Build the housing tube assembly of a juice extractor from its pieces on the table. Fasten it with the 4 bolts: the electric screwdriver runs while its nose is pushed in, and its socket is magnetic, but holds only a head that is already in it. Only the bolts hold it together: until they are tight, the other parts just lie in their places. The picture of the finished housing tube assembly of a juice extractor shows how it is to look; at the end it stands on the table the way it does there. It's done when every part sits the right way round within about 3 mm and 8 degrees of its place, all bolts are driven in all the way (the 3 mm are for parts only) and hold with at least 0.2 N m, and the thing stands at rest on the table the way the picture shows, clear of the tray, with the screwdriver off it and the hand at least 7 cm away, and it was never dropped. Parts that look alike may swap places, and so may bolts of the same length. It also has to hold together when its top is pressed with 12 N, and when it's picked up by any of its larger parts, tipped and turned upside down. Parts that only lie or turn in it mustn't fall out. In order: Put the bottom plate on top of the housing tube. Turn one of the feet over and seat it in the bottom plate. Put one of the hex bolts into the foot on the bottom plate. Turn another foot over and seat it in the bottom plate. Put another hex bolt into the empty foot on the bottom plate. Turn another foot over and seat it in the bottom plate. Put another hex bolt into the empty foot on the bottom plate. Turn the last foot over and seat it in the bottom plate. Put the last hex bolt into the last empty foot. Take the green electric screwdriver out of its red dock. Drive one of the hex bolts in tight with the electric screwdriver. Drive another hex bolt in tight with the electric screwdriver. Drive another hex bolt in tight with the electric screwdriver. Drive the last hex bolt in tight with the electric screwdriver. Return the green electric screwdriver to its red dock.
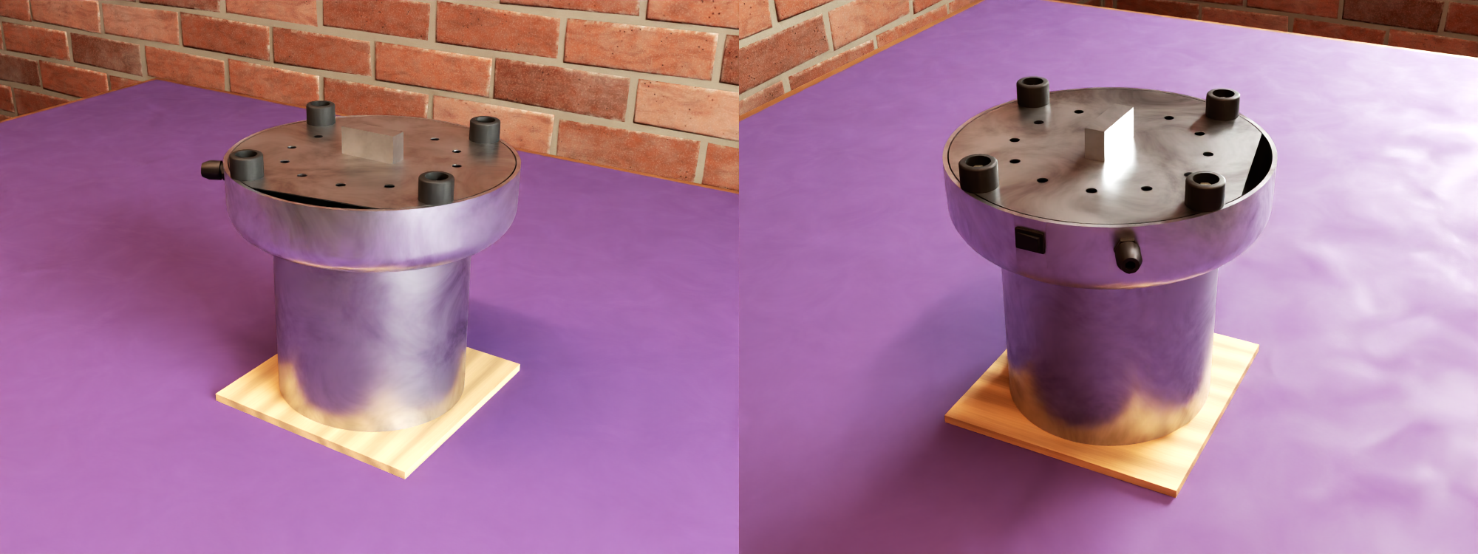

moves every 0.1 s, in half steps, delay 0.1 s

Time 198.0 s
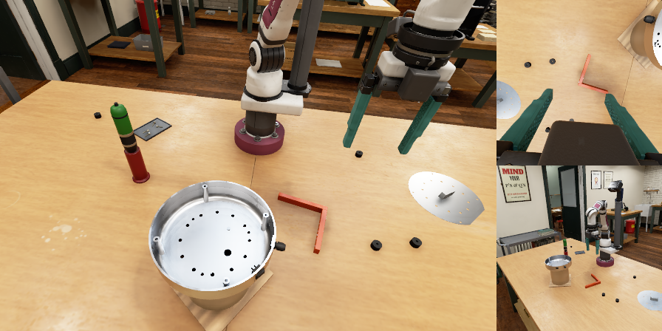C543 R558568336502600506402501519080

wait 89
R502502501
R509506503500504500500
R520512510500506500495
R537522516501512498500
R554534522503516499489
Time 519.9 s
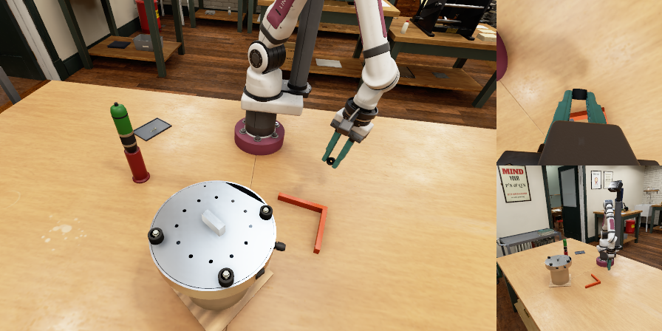C543 R553615378478598497566513426021

R405458445476510530500
R406458444476510530500
R405458445476512530500
R405460445477512528500
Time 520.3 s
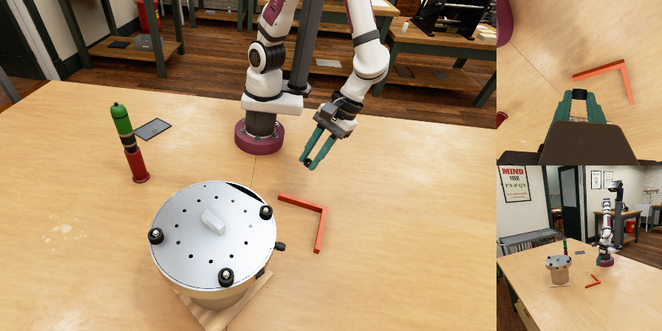C543 R536607368463592486559512420021

R405460445477512528500
R403458445476510530500
R403458445476510530500
R405458445476512530500
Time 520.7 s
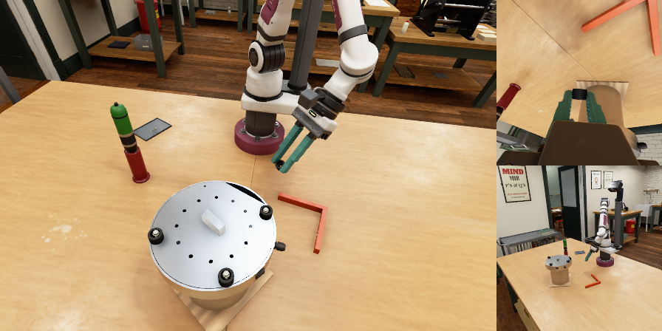C543 R517599357446581477550509414021

R407458446476512530500
R407460446474512529500
R407464446474510529500
R408468449477510528500
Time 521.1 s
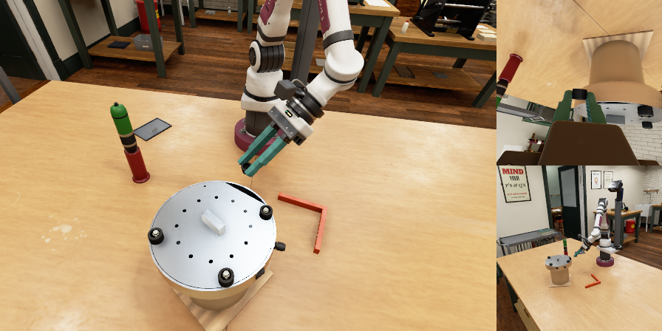C543 R495590344429563470541502409021

R419478455479510526500
R435490463482508521500
R455502472486506516500
R470508483492504510500
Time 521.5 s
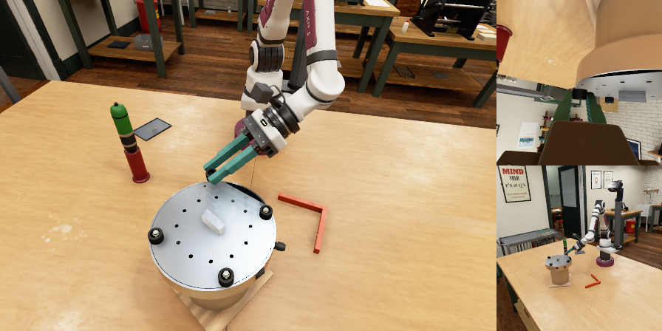C543 R483588337419550468535497407021

R486510491496500505500
R497508497
R500504500499500502500
hold
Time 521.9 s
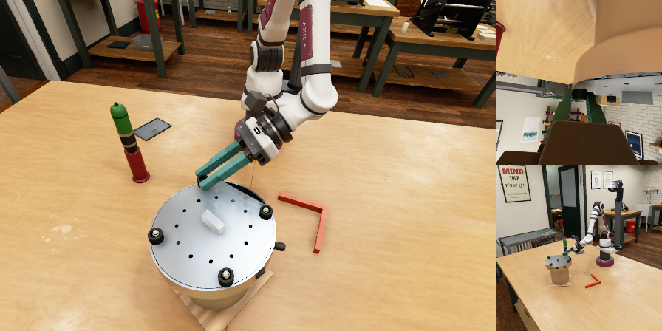C543 R480590335418546467535495406021

R500500500500500500500
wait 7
R502502501
R503504499
R503504499
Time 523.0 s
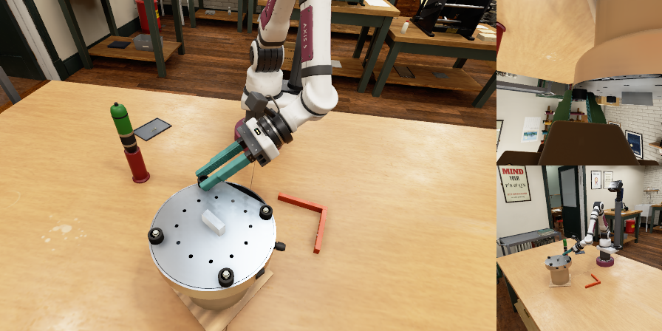C543 R480590335417546467535495406021

R503504499
R502504501
R500504500
R500504500
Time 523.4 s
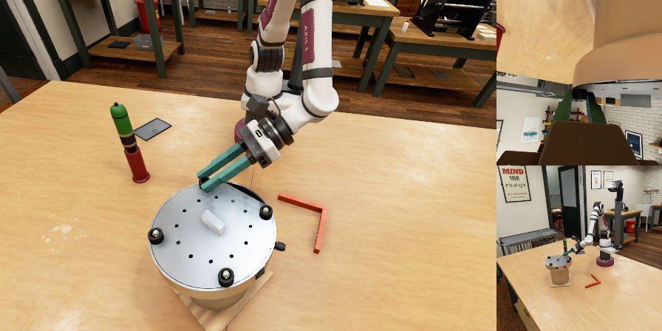C543 R481591335417546467535495406021

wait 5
R500504500
R500506500
hold
hold
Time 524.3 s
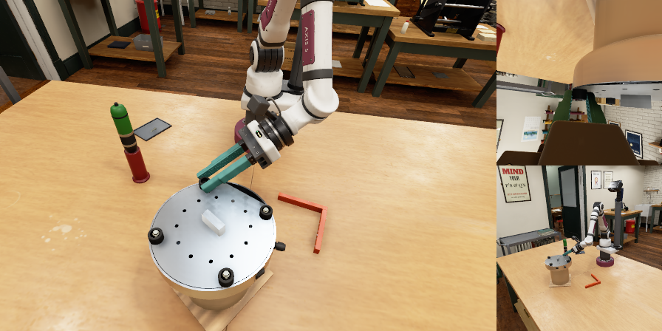C543 R481591335417545467535495406021

hold
hold
R500506500501500498514
R500506500501500498513
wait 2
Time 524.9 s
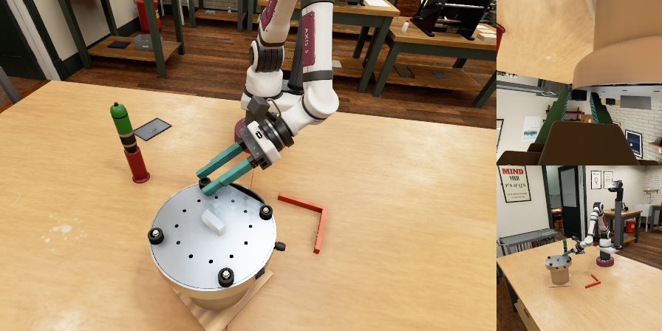C543 R481591335417545467535495406034

hold
hold
hold
hold
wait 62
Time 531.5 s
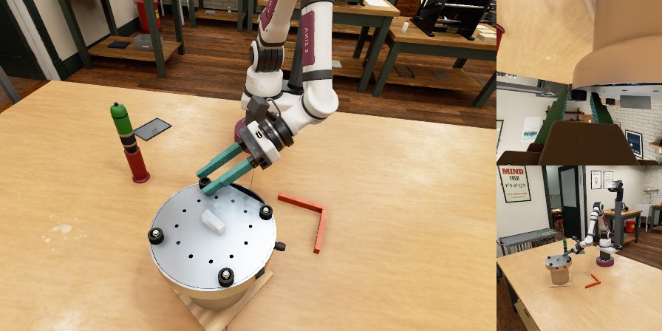C543 R481591335417545467535495406034

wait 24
R499500502
R499494502
R498488499
R498482499
R497476503498502499500
R493472508496506499500
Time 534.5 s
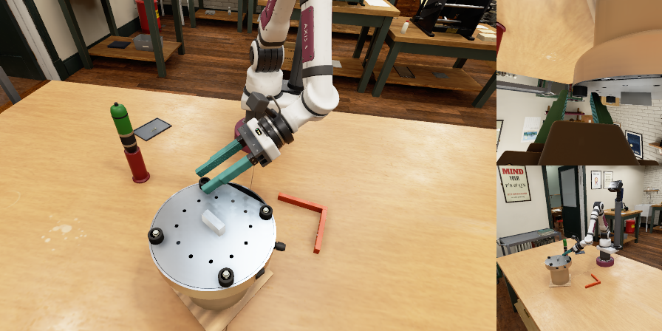C543 R480589335417546467535495406034

R486474516495512496500
R476480523491518495503
R466486534488526493500
R459490542486532491496
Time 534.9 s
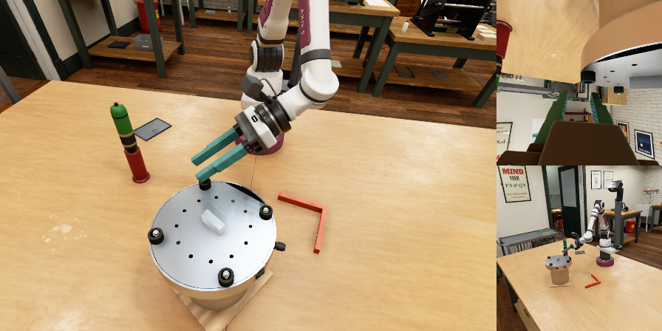C543 R477584339416547473525489404037

R457494546485534490500
R457498546483534489493
R457498548483534489500
R457496548485534490500
